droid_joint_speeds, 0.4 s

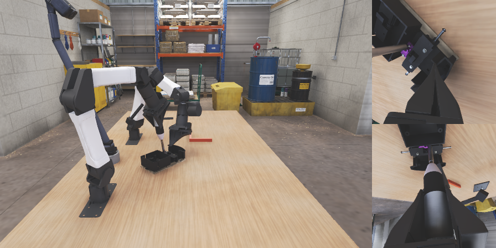R joints 54 -11 101 56 90 1, 243 -46 193, 32 44 -84, -81 59 1, 36. L joints 34 18 100 55 67 18, 295 48 67, -12 -40 -91, 27 87 -42, 0. Camera 368 -1014 498, 0 96 -30, 100 -1 -1

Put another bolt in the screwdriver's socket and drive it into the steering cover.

[0.00, 0.04, 0.00, 0.00, 0.00, 0.00, 0.65, 0.00, 0.00, 0.00, 0.00, 0.00, 0.00, 1.00]
